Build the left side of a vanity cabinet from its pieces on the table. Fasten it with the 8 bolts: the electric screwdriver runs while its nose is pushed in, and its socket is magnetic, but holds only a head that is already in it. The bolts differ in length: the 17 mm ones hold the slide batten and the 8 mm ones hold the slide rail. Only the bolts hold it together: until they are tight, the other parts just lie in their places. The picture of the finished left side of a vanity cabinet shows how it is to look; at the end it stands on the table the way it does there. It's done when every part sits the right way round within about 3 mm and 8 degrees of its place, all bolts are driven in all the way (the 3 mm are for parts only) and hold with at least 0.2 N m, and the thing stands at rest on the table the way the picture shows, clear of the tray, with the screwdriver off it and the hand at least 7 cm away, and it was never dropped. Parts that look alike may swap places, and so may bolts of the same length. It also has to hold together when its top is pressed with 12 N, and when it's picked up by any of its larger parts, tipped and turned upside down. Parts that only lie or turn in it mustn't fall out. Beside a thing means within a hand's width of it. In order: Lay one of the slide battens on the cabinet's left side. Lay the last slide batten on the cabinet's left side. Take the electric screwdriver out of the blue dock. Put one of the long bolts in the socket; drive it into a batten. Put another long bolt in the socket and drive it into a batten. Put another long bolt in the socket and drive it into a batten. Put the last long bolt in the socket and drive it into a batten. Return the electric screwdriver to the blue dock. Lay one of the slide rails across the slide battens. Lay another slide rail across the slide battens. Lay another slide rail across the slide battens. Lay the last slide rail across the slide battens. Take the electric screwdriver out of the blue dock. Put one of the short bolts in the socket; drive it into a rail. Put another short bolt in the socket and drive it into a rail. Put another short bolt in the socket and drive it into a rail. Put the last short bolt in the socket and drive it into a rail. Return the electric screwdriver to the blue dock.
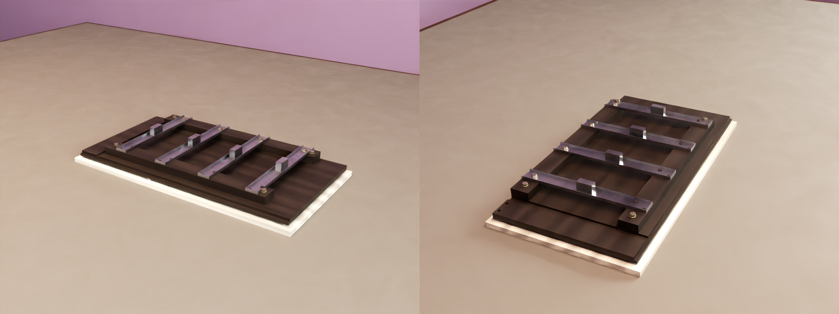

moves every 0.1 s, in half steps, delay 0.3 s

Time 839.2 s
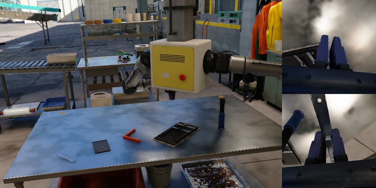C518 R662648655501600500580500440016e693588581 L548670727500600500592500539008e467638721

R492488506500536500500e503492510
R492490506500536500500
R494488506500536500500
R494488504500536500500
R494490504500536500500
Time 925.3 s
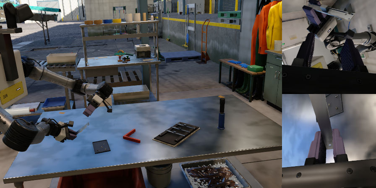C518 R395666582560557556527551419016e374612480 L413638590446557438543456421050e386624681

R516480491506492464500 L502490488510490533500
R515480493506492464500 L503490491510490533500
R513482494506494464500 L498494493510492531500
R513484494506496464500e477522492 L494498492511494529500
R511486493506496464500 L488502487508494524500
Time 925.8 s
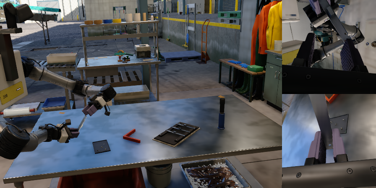C518 R400660579569531565551543425016e367616473 L414635586437543436562480424050e388625676

R511484493504498463500 L481508481505496515500
R508486496504500463500 L473514474502498507500
R506486496506500464500e490520505 L468516470
R506488496506500464500 L473512476
R505488498504502463500 L483508483
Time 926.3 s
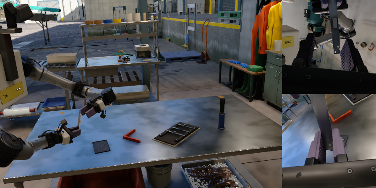C518 R403656577573503568565526429016e360623471 L411636582432534436568500427050e388627673

R503490499506504464500 L491504490
R501492498506506466500e500516517
R501494498504504472500
R501496498502502482500
R500500500503502491500
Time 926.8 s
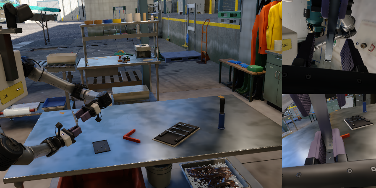C518 R404653577570475567570506429016e358628473 L406638577432534435569500427050e387630671

hold
R500500500
hold
hold
hold
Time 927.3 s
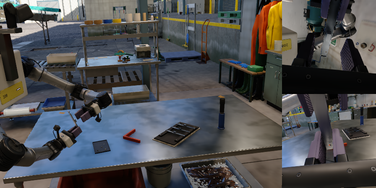C518 R404652577568465564569500427016e358630476 L406638577432534435569500427050e386630671

hold
B501500500
B506502502
B515504504
B524506507
B532508509
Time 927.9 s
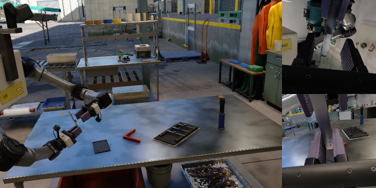C518 R405652576568465564569500427016e358630476 L406638577432534435569500427050e387630671

B540510511
L502500501 B547511513
B553512515
B558512516
B563512517
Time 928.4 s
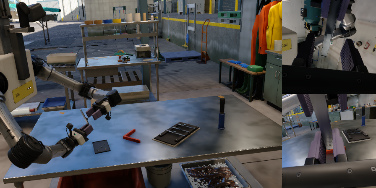C518 R421652582566465567571500430016e376630480 L423638583434534433571500430050e399630676

B566513518
B567512519
L501500503 B568511519
B568510519
B566508518
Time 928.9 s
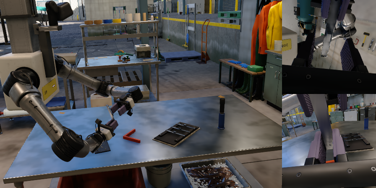C518 R456652594561465571575500434016e415630488 L457638595438534429576500434050e426630685

B563507517
B559506516
B554505515
B548504513
B541503511
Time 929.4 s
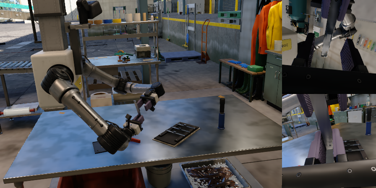C518 R492652606556465575580500440016e459630498 L493638607443534425580500440050e456630696

B533502509
B525501507
B516501505
B507500502
hold
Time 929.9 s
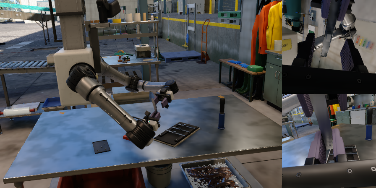C518 R515652614553465577582499443016e489630506 L516638615447534422582500443050e476630702

hold
hold
hold
hold
hold
